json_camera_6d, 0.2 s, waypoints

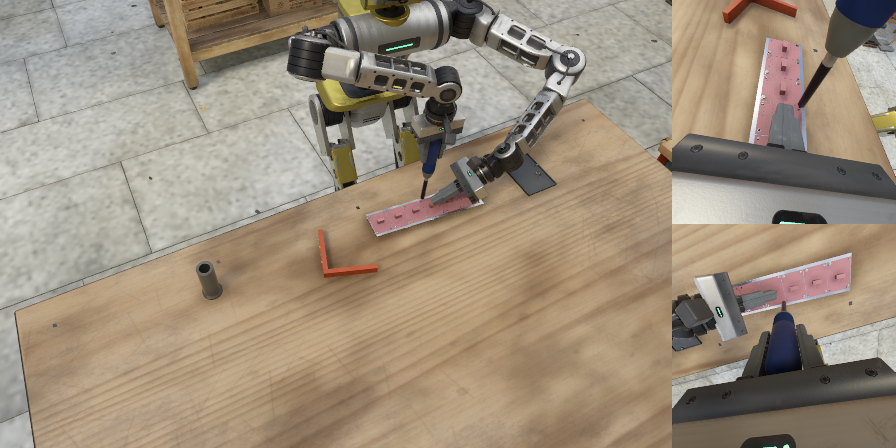R 229 -167 1288, 0 60 80, -94 28 -21, 32. L 262 -64 1398, -81 50 29, -27 -77 58, 0. Base. Camera 1876, 0 -60 -80
{"right": {"position": [0.229, -0.167, 1.288], "rotation": [0.348, 0.751, -0.561, -0.937, 0.276, -0.212], "gripper": 0.032}, "left": {"position": [0.262, -0.064, 1.398], "rotation": [-0.517, -0.392, -0.761, -0.268, -0.770, 0.579], "gripper": 0.000}, "base": [0.000, 0.000, 0.000]}

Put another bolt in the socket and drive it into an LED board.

{"right": {"position": [0.230, -0.167, 1.287], "rotation": [0.348, 0.752, -0.560, -0.937, 0.276, -0.212], "gripper": 0.000}, "left": {"position": [0.263, -0.063, 1.401], "rotation": [-0.520, -0.388, -0.761, -0.267, -0.772, 0.577], "gripper": 0.000}, "base": [0.000, 0.000, 0.000]}
